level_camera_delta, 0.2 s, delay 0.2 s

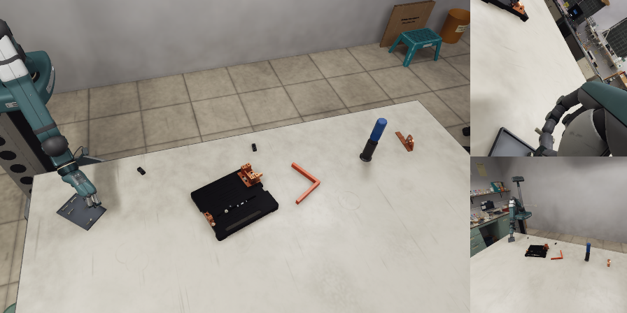R -486 990 611, -2 97 -25, 74 -15 -65, 0, tips 19 39 106, 21 53 108, 6 45 63. Base. Camera 1047, 0 76 65, 100 0 0

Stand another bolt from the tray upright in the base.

R500491499500500500500t501510494i500491493m500500500 B500500500
